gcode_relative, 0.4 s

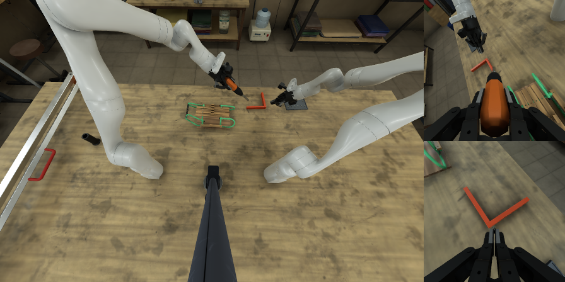R 509 -377 79, 29 47 -83, 86 -51 1, 2. L 476 -71 251, 2 -68 -73, -84 39 -38, 33. Camera -101 2 803, 41 1 -91, 3 -100 0

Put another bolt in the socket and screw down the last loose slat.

T1 G91 G1 X-20.3 Y79.6 Z14.4 A10.9 B-5.9 C19.0 S0.0
T2 G91 G1 X0.0 Y-0.1 Z0.0 A0.0 B0.0 C0.0 S23.2
